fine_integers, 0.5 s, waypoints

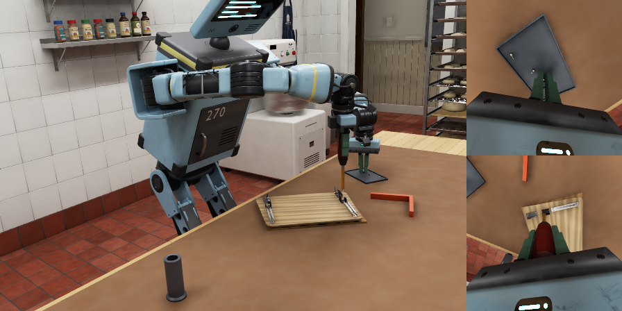R 542 64 948, 0 1 -100, 69 -72 -1, 30. L 472 366 783, 0 0 -100, -95 -30 0, 6. Base. Camera 1174 -1157 1352, -64 71 -29, 75 65 -6
54170,6439,94798,-29032,-11726,-131,3047,47208,36590,78287,-25324,18555,-56,612,0,0,0

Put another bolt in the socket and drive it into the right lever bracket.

54156,6436,94890,-29032,-11726,-135,44,47345,35277,78901,-25996,19025,-1998,11,0,12,0
